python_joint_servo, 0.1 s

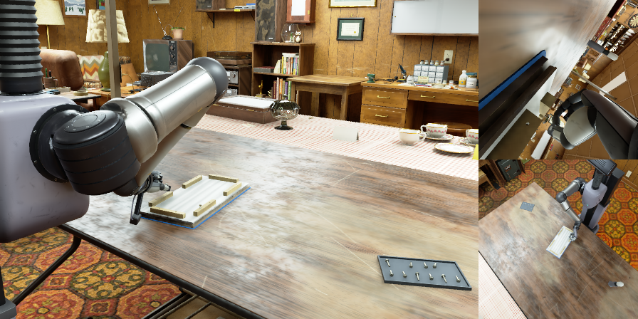R joints 110 -4 45 118 8 76 -119, 462 125 43, 91 -21 -36, 22 98 -1, 0, tips 14 34 90, 16 45 91, 6 36 59, -8 34 53. Torso joints 654. Base. Camera -301 -706 438, 76 59 -27, 62 -79 1
arm.servo_j([1.916, -0.072, 0.791, 2.057, 0.148, 1.332, -2.084])
arm.gripper.move(0.000)
arm.move_thumb(0.014, 0.034, 0.090)
arm.move_index(0.016, 0.045, 0.091)
arm.move_middle(0.006, 0.036, 0.059)
arm.move_ring(-0.008, 0.034, 0.053)
torso.move(0.654)
base.move(0.000, 0.000, 0.000)

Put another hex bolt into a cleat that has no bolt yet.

arm.servo_j([1.909, -0.073, 0.785, 2.056, 0.141, 1.335, -2.079])
arm.move_index(0.016, 0.044, 0.090)
